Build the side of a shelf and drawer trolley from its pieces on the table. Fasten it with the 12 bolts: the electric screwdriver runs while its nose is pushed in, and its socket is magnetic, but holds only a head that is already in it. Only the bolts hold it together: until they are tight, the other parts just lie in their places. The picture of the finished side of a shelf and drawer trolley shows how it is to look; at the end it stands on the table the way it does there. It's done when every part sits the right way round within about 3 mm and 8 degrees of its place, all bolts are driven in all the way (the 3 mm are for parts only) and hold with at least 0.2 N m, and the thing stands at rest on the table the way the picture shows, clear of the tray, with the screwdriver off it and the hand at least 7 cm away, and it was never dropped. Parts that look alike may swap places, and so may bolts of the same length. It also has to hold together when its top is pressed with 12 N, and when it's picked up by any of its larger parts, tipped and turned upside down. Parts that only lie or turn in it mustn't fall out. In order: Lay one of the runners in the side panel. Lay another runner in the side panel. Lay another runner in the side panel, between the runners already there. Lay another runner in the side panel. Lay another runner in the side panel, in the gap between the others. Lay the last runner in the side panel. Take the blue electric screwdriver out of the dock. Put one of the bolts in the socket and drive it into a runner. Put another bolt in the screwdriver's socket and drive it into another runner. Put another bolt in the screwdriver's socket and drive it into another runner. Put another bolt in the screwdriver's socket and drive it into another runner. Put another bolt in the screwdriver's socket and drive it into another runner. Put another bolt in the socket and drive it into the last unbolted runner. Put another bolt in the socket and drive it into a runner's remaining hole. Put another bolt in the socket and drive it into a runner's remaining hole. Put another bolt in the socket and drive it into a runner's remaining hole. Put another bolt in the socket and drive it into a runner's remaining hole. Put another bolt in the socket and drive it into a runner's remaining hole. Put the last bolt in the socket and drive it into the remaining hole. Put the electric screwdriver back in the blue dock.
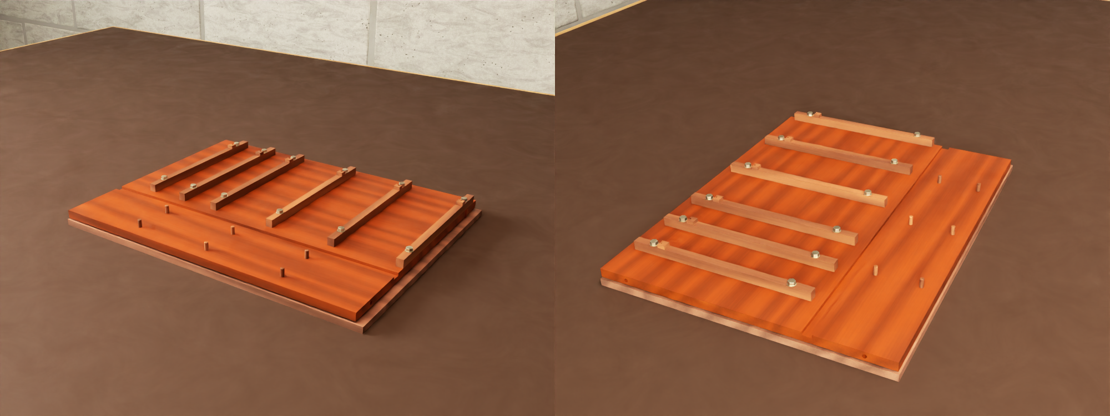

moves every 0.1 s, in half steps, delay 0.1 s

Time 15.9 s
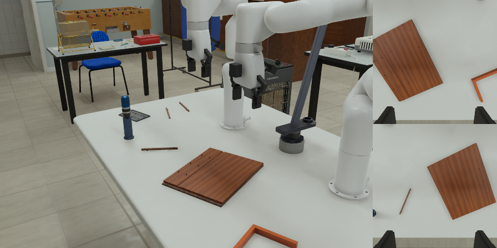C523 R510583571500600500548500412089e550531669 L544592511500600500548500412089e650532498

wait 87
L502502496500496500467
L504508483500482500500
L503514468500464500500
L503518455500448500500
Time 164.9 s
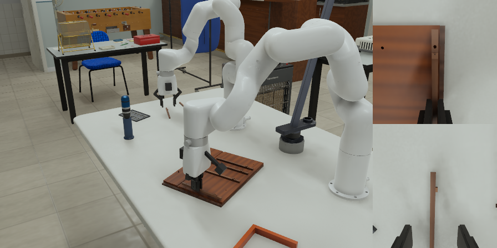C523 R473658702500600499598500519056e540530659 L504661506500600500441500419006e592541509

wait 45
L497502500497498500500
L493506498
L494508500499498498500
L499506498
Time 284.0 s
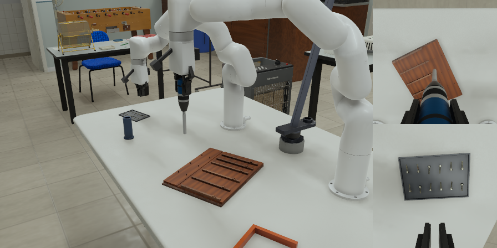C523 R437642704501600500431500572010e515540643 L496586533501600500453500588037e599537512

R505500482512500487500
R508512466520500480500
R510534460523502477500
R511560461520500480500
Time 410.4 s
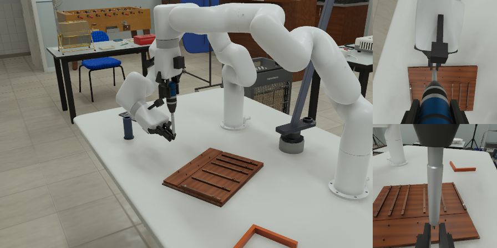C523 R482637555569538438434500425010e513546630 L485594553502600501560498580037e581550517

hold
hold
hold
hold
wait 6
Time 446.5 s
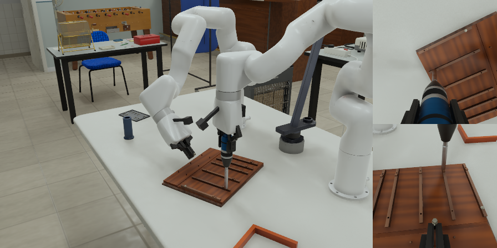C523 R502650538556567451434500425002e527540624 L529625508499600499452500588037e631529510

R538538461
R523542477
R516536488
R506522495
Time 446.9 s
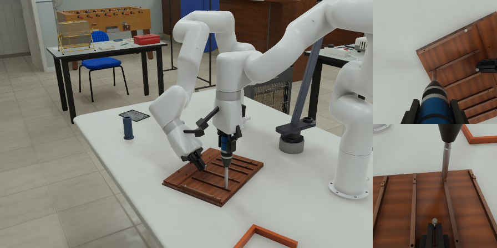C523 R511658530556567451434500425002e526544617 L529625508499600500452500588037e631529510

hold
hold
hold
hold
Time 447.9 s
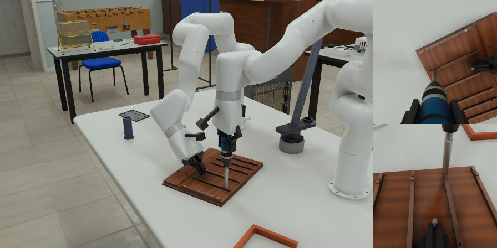C523 R511661530555567451434500425002e525545616 L529625508499600500452500588037e631529510

R500510500
R500510500
R500514500
hold
R500516500
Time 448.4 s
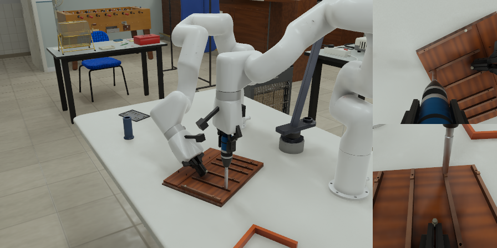C523 R511662530556567451434500425002e525545616 L529625508499600499452500588037e631529510

hold
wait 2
Re487506501
R500514500
R500512500
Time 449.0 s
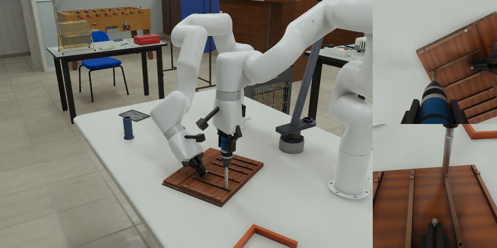C523 R511662530556567451434500425002e524546616 L529625508499600499452500588037e631529510

R500510500 L500500500
L498494501
R500508500 L498486501
L498472501
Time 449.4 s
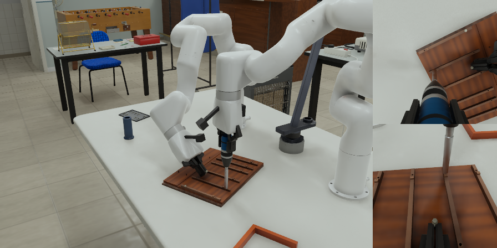C523 R511662530556567451434500425002e524545617 L529625508499600499452500588037e631529510

L497452500
L499448498
L499468498
L500488500
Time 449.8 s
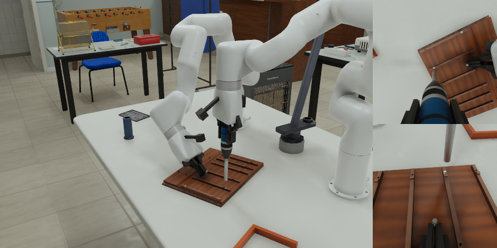C523 R511662530556567451434500425002e524545617 L529616508499600499452500588037e634529511

hold
hold
hold
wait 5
R500490500 L494482505
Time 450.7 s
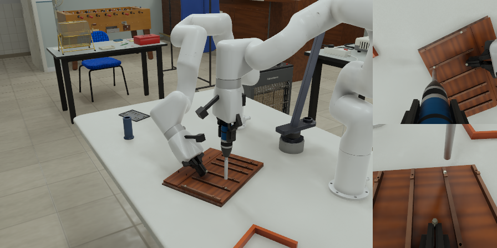C523 R511662530556567451434500425002e524545617 L529616508499600499452500588037e634529511

R498464501 L488462513
R487436509497500497500 L479438524
R470424524493500492500 L474426531
R449438545491500487500 L465414539
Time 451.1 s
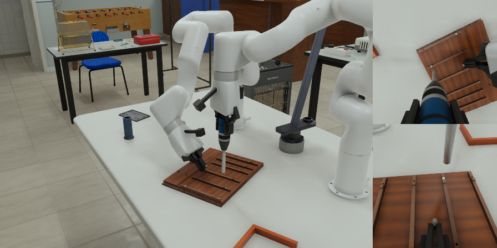C523 R510654531556567450434499425002e526542620 L527609510499600500452500588037e633529511

R437452556485500483500 L460412543502500499500
R429468565484500479500 L454424551
R425470566481498479500 L447440558
R429472565483498478500 L440464569
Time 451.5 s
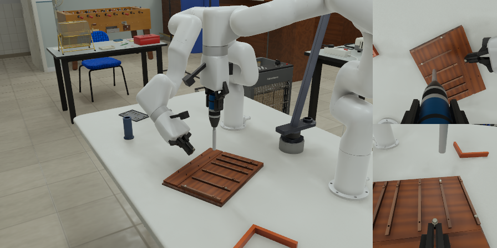C523 R498644541561556444433499426002e523540627 L519592519499600500452500588037e626529510

R437472561486498481500 L439482570
R450478549487498485500 L436492572
R465486533491500489500 L435494568
R485496519496500493500 L432496568
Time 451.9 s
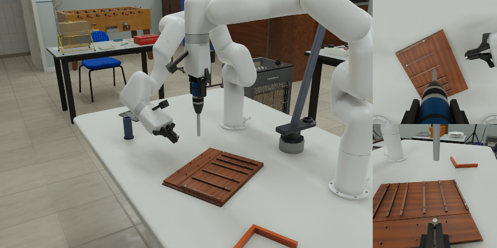C523 R485638554568541439433499425002e514544631 L506587534500600500452500588037e610533510

L435496568
R498500501 L442502564
L453516552501500502500
L465524539
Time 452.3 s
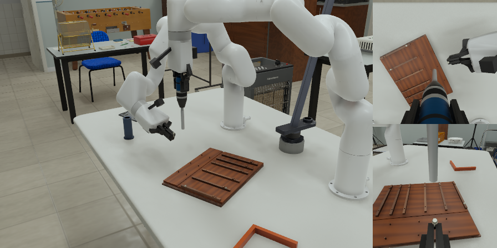C523 R482637556569538438433500425002e512545631 L493588548500600500452500588037e592541514

L476522527
L485510516
L494502505
hold
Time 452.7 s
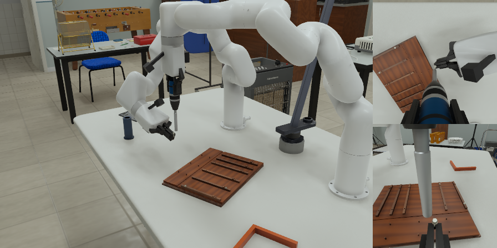C523 R482637556569538438433500425002e512545631 L487592555500600500452500588037e585546516

hold
hold
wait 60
L499498498
L495498497
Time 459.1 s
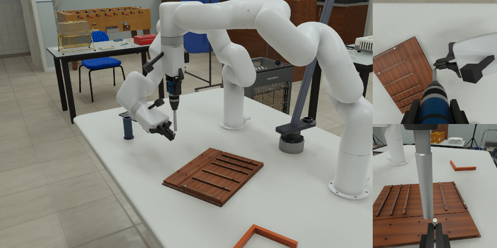C523 R482637556569538438433500425002e512545631 L487592555500600501452499588037e586546516

L490498495
L492500497
R500498500 L496500498
hold
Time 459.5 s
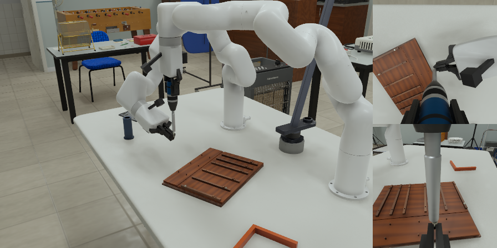C523 R482637556569538438433500425002e512545631 L485593554500600501452499588037e584547517

hold
hold
L500498500
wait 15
L499498498502500499500
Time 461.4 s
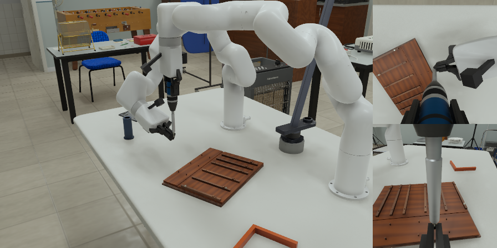C523 R482637556569538438433500425002e512545631 L485593554500600501452499588037e584547517

L497498497
hold
hold
hold
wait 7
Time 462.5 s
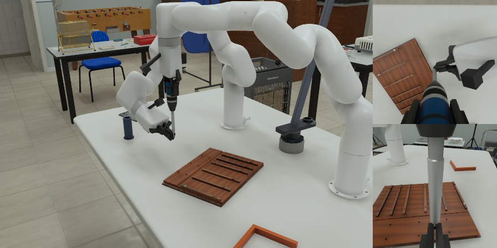C523 R482637556569538438433500425002e512545631 L485593553500600501452499588037e583548516

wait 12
L500500500
L500502500
L500502500500506500500
L500498500500520500500
L500498500500534500500
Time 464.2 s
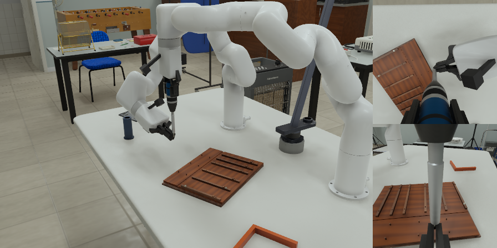C523 R482637556569538438433500425002e512545631 L485593553500600501458499591037e583548516

L500498500500538500500
L500498500500538500500
L500496500500538500500
L500498500500540500500
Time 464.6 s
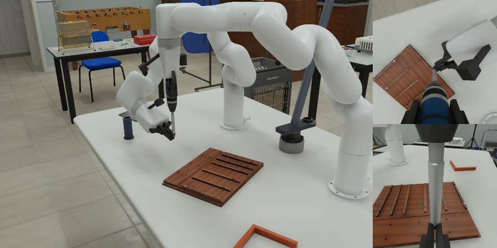C523 R482637556569538438433500425002e512545631 L485593553501600501482499598037e583548516

L499498498500538500500
L499498498500538500500
L498498501500538500500
L500498503500538500500
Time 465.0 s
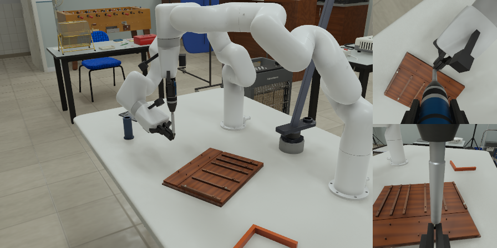C523 R482637556569538438433500425002e512545631 L485593553501600501514499599037e582549515

L500498500500538500500
L500498500500538500500
L498498501500538500500
L500498503500538500500
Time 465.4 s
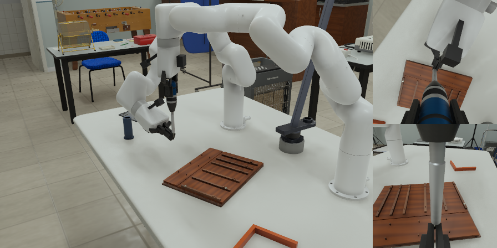C523 R482637556569538438433500425002e512545631 L485593553501600501538499592037e581549515

L500498500500538500500
L500498500500532500500
L499498498500518500500
L500498500
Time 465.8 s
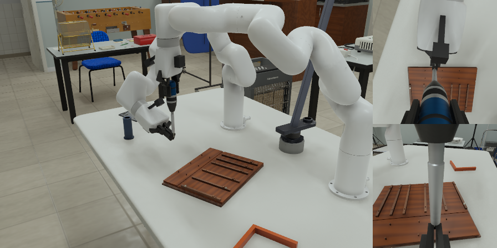C523 R482637556569538438433500425002e512545631 L485593553501600500561499580037e581550515

hold
hold
Le503498513
hold
R500500500
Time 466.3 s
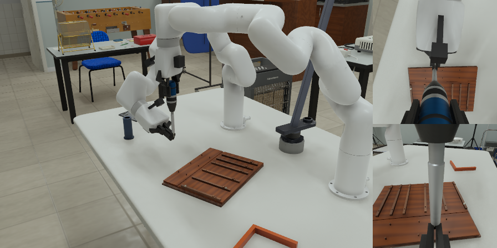C523 R482637556569538438433500425002e512545631 L485593554502600501561499580037e581550516

hold
hold
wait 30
L500496500
L500494500
